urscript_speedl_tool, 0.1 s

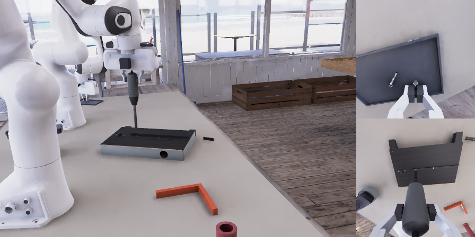R -172 223 1166, 1 100 3, 94 0 -34, 38. L -563 470 1883, 0 100 0, -85 0 52, 3. Camera 486, -1 31 95, 100 4 0

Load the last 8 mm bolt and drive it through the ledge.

speedl(in_tool([0.000, 0.000, 0.000, 0.00, 0.00, 0.00]), a=5) # right
rq_move(255) # right
speedl(in_tool([0.007, 0.007, 0.000, 0.00, 0.00, 0.00]), a=5) # left
rq_move(233) # left
